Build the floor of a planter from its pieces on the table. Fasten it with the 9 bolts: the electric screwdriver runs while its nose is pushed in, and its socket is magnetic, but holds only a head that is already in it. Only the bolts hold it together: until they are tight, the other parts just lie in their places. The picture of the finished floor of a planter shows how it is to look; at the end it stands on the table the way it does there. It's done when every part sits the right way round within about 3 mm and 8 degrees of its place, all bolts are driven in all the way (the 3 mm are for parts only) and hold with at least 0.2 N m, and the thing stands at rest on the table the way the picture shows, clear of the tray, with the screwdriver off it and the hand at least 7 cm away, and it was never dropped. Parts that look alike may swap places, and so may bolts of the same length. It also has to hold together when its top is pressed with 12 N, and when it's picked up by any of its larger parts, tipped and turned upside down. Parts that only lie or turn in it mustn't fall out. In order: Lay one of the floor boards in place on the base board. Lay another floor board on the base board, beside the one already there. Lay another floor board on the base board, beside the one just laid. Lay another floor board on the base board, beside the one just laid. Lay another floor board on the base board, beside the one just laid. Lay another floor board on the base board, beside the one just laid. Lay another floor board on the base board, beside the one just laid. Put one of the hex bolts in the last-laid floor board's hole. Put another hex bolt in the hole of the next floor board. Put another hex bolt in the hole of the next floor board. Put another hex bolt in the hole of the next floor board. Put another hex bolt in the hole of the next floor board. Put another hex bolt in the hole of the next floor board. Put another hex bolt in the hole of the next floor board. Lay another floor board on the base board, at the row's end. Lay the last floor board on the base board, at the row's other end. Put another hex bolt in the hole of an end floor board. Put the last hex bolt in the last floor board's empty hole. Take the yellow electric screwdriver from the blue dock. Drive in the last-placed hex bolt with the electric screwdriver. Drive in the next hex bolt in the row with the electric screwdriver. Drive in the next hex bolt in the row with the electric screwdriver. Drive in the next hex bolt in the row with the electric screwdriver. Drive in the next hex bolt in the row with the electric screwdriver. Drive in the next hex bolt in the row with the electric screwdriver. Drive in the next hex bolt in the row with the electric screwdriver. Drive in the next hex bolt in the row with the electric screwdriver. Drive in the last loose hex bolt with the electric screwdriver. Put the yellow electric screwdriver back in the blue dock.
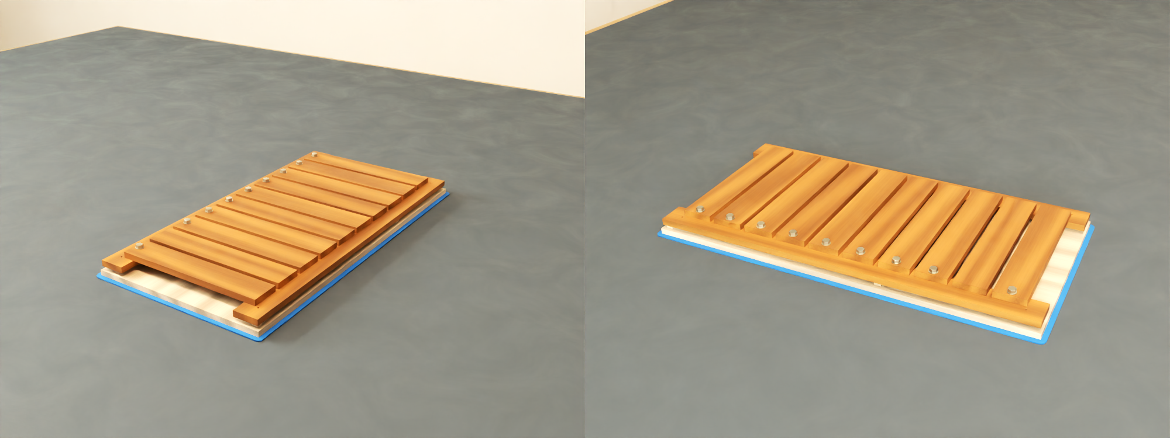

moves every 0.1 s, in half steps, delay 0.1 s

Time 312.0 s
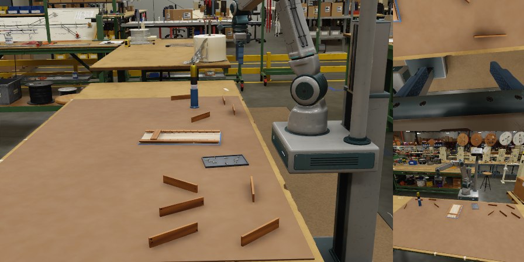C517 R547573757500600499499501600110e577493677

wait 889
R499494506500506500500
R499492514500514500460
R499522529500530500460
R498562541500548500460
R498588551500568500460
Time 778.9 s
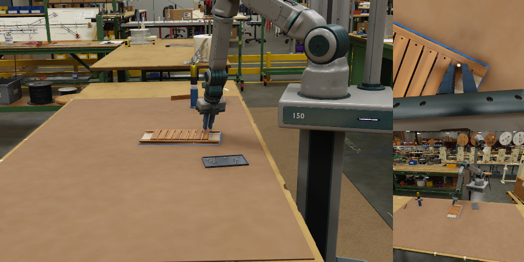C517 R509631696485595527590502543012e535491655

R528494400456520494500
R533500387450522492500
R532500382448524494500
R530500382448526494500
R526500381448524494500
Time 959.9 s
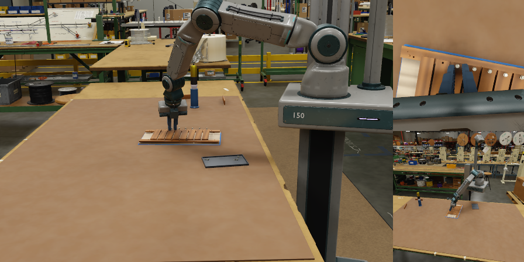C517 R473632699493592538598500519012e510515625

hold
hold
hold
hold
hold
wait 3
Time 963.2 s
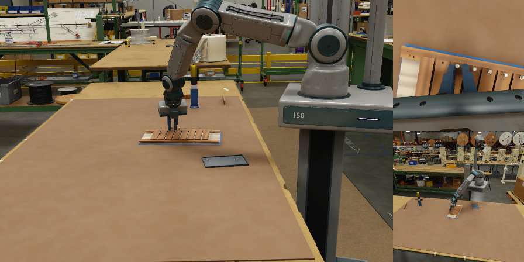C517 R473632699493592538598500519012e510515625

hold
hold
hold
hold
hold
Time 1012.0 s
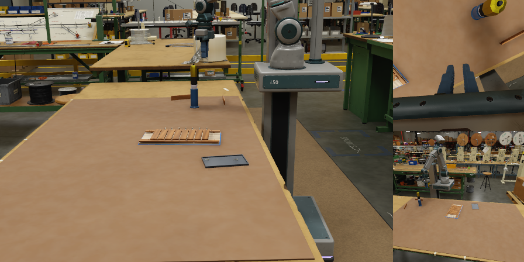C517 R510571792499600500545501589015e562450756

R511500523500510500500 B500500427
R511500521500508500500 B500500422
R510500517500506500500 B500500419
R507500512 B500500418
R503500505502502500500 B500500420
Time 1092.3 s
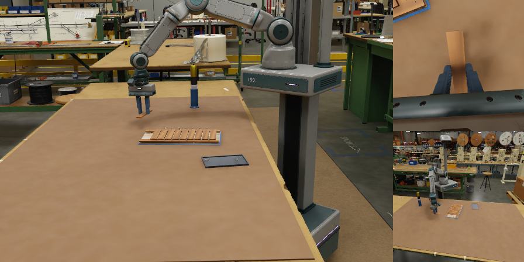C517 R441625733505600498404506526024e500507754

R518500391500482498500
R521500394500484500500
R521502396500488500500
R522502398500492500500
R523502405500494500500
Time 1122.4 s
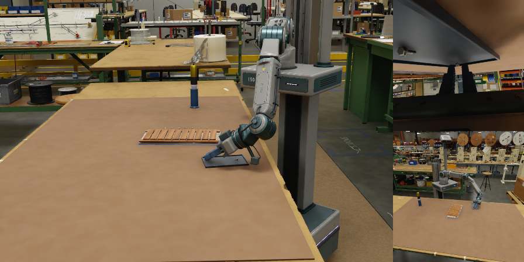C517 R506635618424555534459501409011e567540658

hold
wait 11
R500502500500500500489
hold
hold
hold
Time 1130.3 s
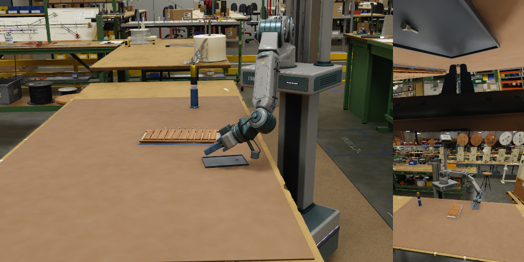C517 R506629620425556534459500409006e566534658

R507476584479512475500
R508498603472516469500
R509504607469518466500
R512504606467522465500
R513500602466524463500
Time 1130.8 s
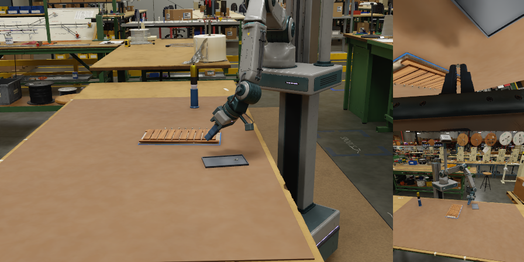C517 R508625640442576527449492414006e556504667

R513500602464528463500
R514500604462530462500e436434588
R516502605460534462500
R517500603459536464500
R515498600457538463500
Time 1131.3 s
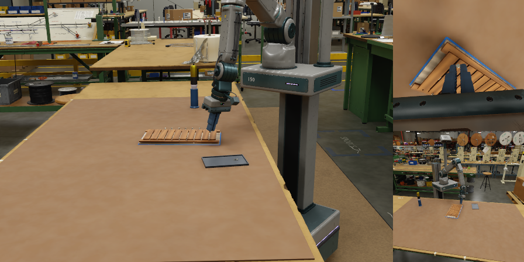C517 R512625670479598506423487437006e542485687

R513496600455542463500
R510494597455544465500e400490653
R509494593455542467500e406504669
R508506570463534473500
R505526547476524482500
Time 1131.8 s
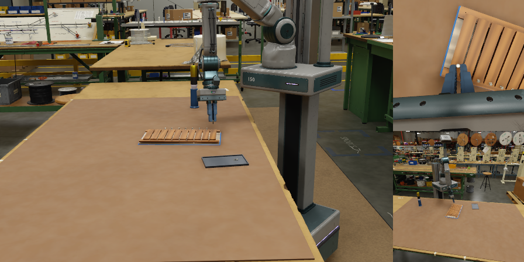C517 R515623694505595470404496473006e520480720

R503534521488512491500
R500528508
R497516503
R500508502
hold
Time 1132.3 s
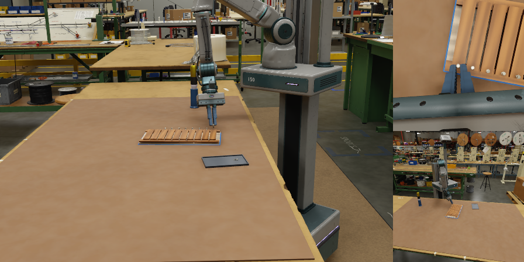C517 R515629699508592462402500481006e512487730

hold
R500500500
hold
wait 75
R500504500500500502500
R500506498499500506500
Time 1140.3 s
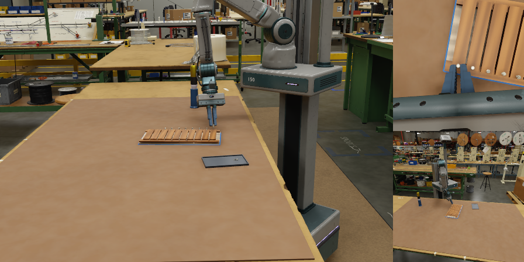C517 R515630699508592462402500481006e512488729

R500508498499500506500
R500506498501500506500
R500504502
R500502500
hold
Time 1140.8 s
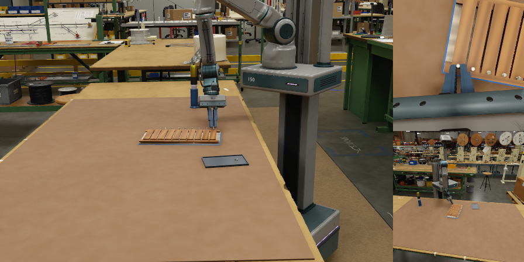C517 R515631698504592462402496481006e513489723

hold
R500502500
R500502498
hold
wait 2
R498500500
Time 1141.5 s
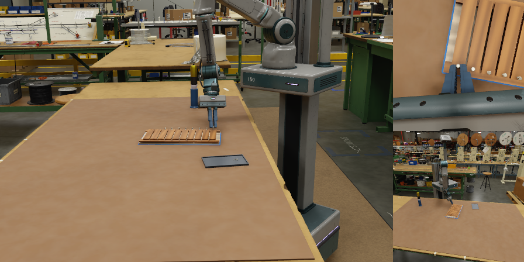C517 R515631698504592462402496481006e513489723

R498502500
hold
hold
R500504500
R500506500
R500506500
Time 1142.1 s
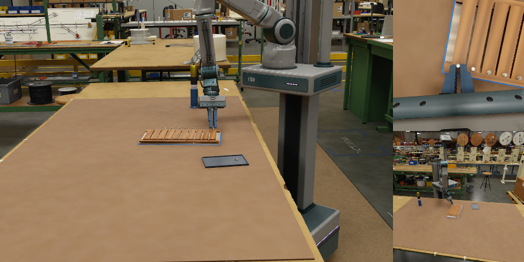C517 R515632699504592462402496481006e513489723

hold
hold
R500500498
hold
hold
hold
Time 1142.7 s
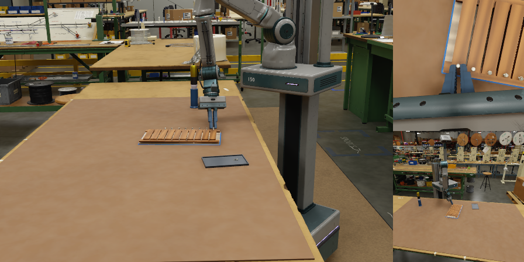C517 R515632698504592462402496481006e512490722

hold
hold
hold
hold
hold
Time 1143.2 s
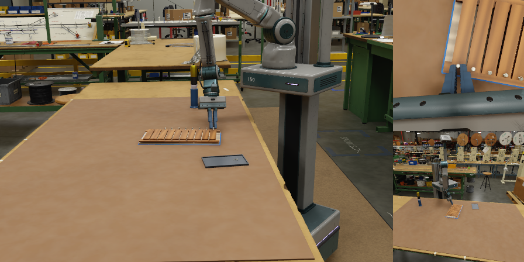C517 R515632698504592462402496481006e512490722

R500500500500500500514
R500500500500500500506
hold
hold
hold
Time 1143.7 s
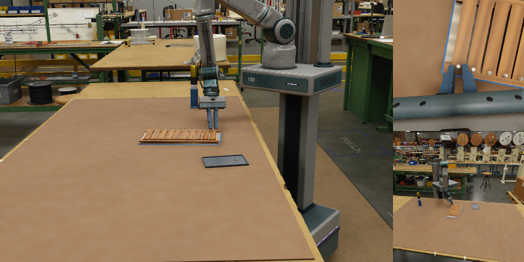C517 R515632698504592462402496481012e512490722

hold
hold
hold
hold
hold
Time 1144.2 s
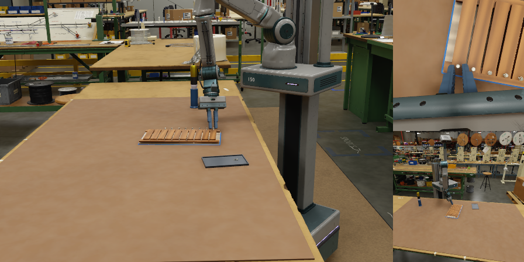C517 R515632698504592462402496481012e512490722

hold
hold
hold
hold
hold
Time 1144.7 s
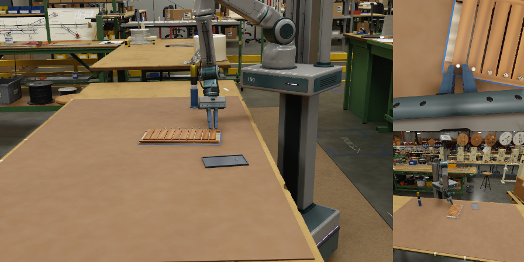C517 R515632698504592462402496481012e512490722

hold
hold
hold
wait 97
R500494498
R501478494502498500500
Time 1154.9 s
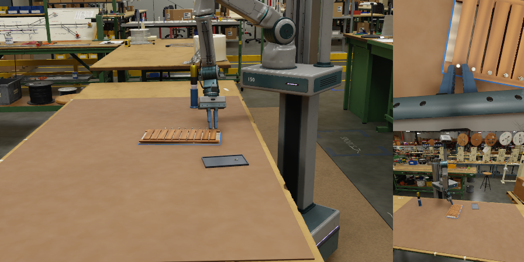C517 R515632698504592462402496481012e512490722

R507470479509488504506
R515480452522472509500
R522492425534460512500
R521498412541454516500
R519500412542454520500
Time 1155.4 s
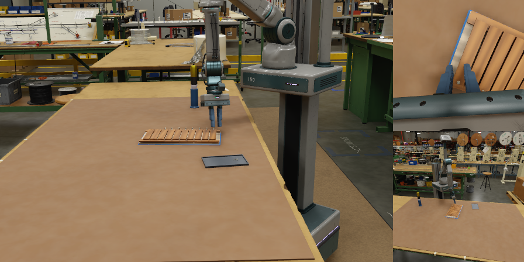C517 R519628687503598480409495459018e522484712

R519500412541454524500
R519500410539456528500
R518498408536458531500
R516496405535460533500
R517496403533462535500
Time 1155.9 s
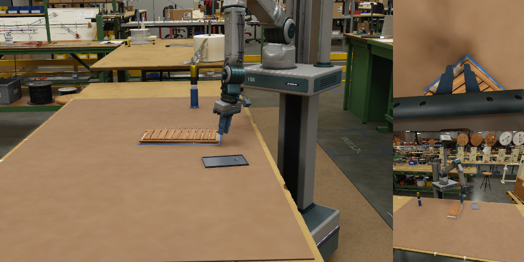C517 R524628663480597513434496425018e540487687

R515496401530464538500
R515494401528466539500
R515492401525466541500
R511492402523468542500
R511494404518472543500
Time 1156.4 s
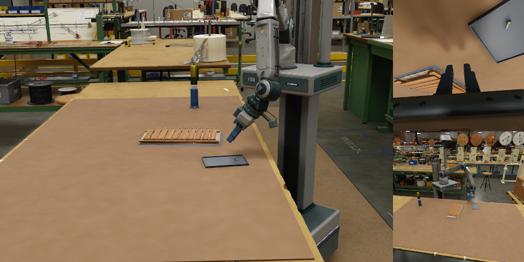C517 R528626640447582524459500409018e563501667

R512494408513474542500
R510502422510478535500
R505520446507486524500
R500532467503492515500
R497528487
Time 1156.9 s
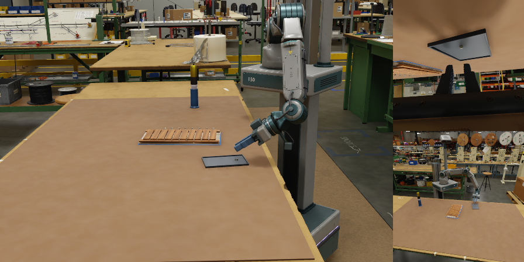C517 R531628618419556519478501402018e581521657

R499516498
R498508500
hold
hold
hold
hold
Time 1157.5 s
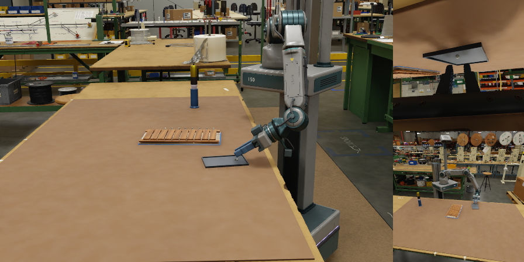C517 R531631617418555518479501402018e583526656

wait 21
R500500500500500500493
R498506500500506500500
R498514501500512500500
R500518502500512500500
R501516502
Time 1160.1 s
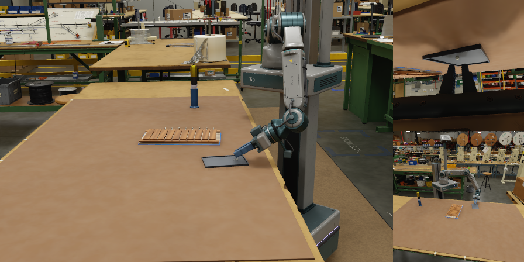C517 R531632617419555521475501403011e582529656

R502512500500502500500
R500510500
R498506500
hold
hold
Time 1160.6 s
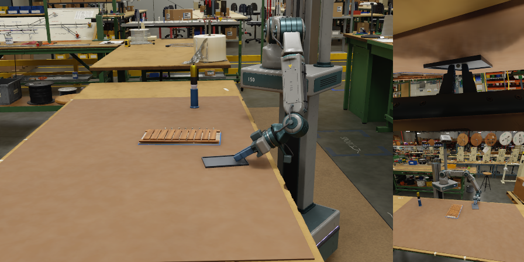C517 R531635617420555524472501404011e582533656

R500502500
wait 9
R500502500500500500489
hold
hold
hold
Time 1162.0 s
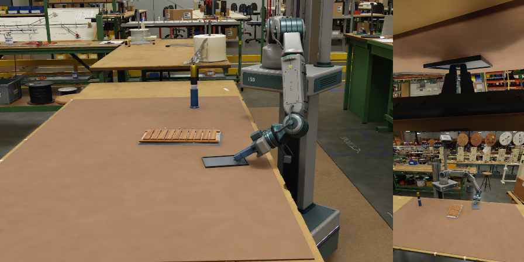C517 R531635617419554524472501404006e582533656

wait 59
R500500500
R500486500
R498468501499502498500
R489446512493510496500e480442507
R477438529486520497500
R457454551475534494500
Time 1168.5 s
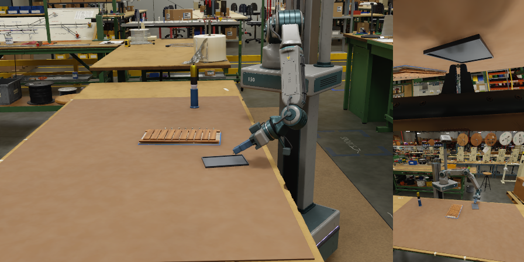C517 R530628618421557525468498405006e580526656

R444482569465548492500
R436498579459558492500
R435500581456562494500
R435500581456564496500
R436500579457564498500
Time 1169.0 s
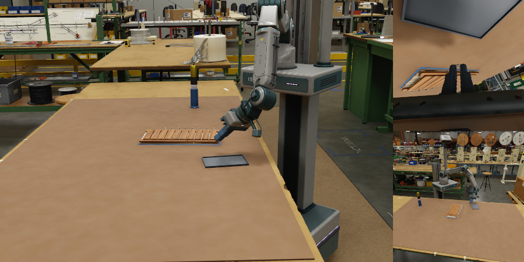C517 R514624637440571536429472436006e565510663

R434502579457566500500
R434500577456568502500
R434500577458570504500e433466548
R432498576459572507500
R430498576459572509500
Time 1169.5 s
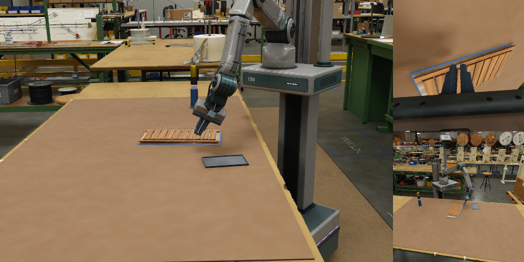C517 R497624657461585535409458503006e548500673

R433500574458574513500
R431498574459576515500
R429498572461576515500
R428498571461576515500
R427498573461576517500
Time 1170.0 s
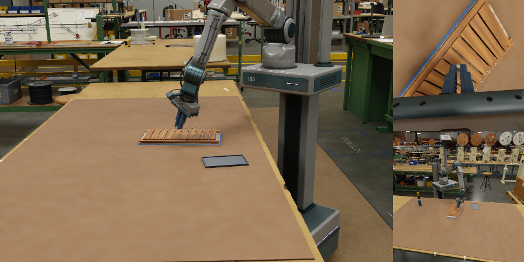C517 R478624676472593525442463572006e535495685

R427496575462578522500
R427496575464578522500
R429498572466574523500
R434502569468570523500
R451516552475554519500
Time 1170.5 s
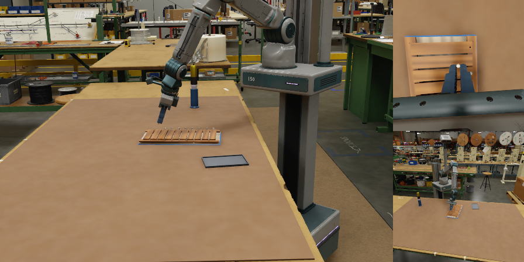C517 R459623695467593514510489599006e526494695

R465530533485536513500
R482532516492518506500
R495524505
R500512500
R500506498
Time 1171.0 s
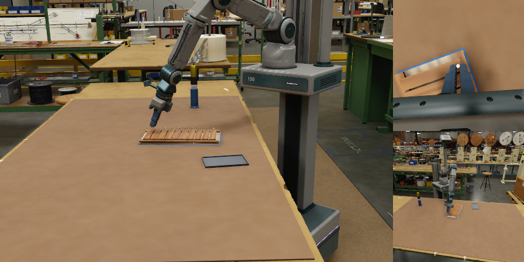C517 R452629702463592512533501594006e521500696

hold
R500502500
hold
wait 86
R500504500497500497500
R500508500
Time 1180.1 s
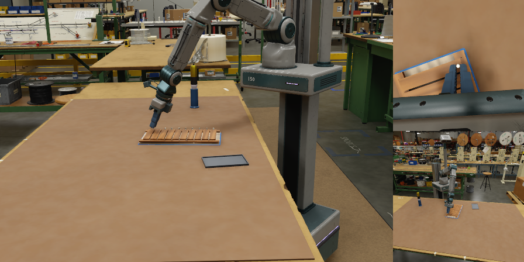C517 R452630701463592512533501595006e521501696

R500506502497500497500
R502504500
R500500502
hold
R500502502
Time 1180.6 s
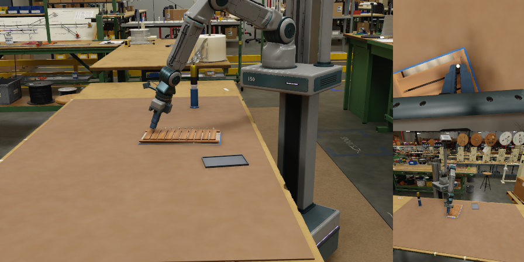C517 R452631702465593510533502594006e518501699

hold
hold
hold
R500502500
R500502502
hold
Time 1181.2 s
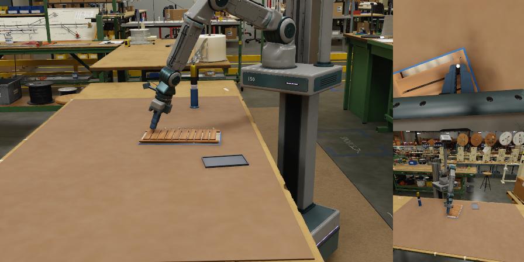C517 R452632702465593510533502594006e518501699

R498500501
R498502500
hold
R500502500
R500502500
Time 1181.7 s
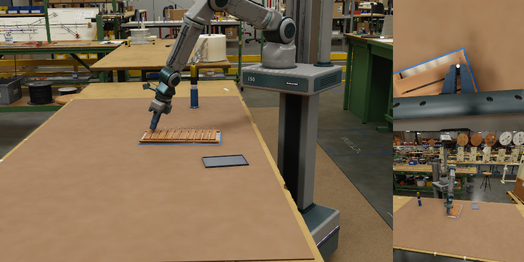C517 R452632702465593510533502594006e518502699

hold
hold
hold
hold
hold
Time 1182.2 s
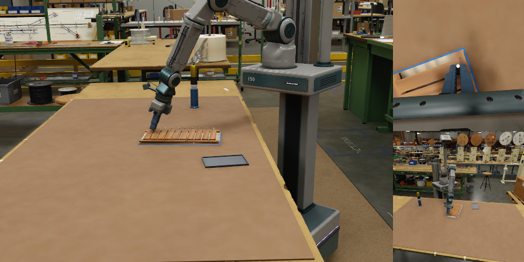C517 R452632702465593510533502594006e518502699

hold
hold
hold
hold
hold
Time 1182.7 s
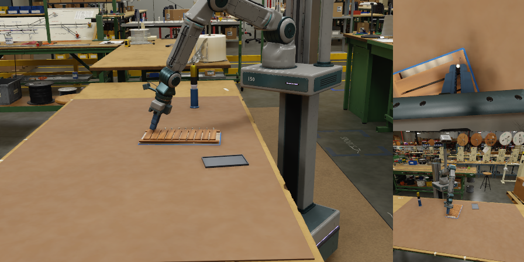C517 R452632702465593510533502594006e518502699

hold
R500500500500500500514
R500500500500500500506
hold
hold
hold
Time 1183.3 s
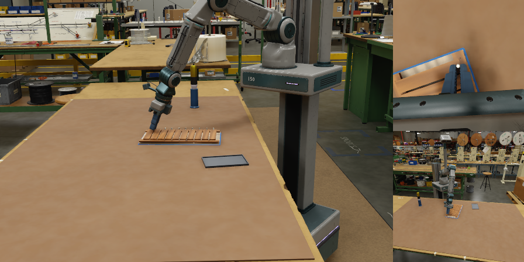C517 R452632702465593510533502594006e518502699

hold
hold
hold
hold
hold
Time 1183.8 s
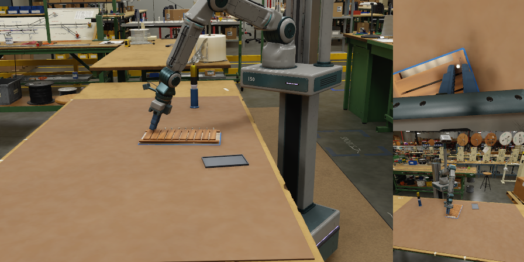C517 R452632702465593510533502594012e518502699

hold
hold
hold
hold
hold
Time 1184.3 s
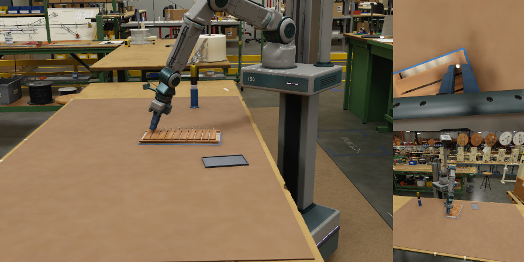C517 R452632702465593510533502594012e518502699

hold
hold
hold
hold
hold
